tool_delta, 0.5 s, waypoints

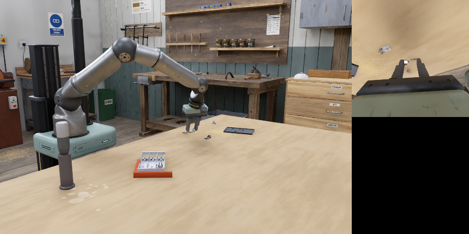R 75 374 1443, -13 95 28, -92 0 -40, 33. Base. Camera 430, 0 22 98, 100 0 0

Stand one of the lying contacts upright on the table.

R556535498503457504497 B500500500
